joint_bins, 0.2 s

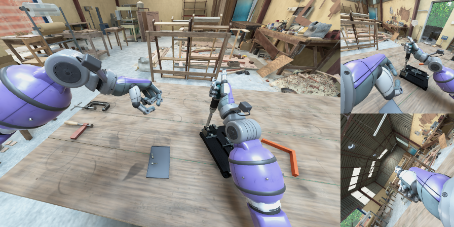R joints 48 10 -14 111 22 -24 85, 613 -45 309, 49 86 15, 85 -51 14, 0, tips 54 100 78, 22 35 61, 5 32 59, -11 29 55. L joints 77 62 -33 126 91 -63 47, 443 104 287, -20 -61 -76, -94 33 -2, 5, tips 18 -33 106, 18 -62 108, 6 -43 74, -10 -40 66. Torso joints 391. Base. Head 10 42. Camera 181 15 517, 73 13 -67, 18 -98 0

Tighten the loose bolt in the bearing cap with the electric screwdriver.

123 130 130 135 129 127 128 0 128 128 128 128 128 128 128 128 128 128 128 128 128 128 128 128 128 128 128 14 128 128 128 128 128 128 128 128 128 128 128 128 128 128 128 128 128 128
